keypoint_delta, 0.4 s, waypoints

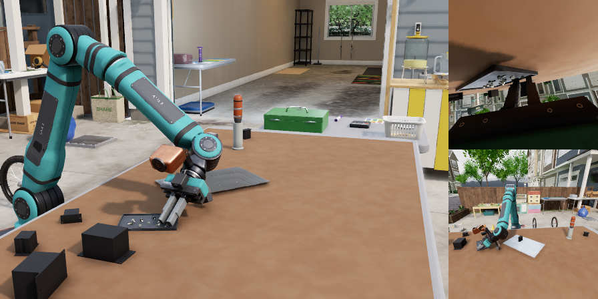R -142 455 1093, -40 57 -72, 87 0 -49, 14. Camera 475, 0 25 97, 100 0 0

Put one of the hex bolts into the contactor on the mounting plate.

R500501500512500494488500507
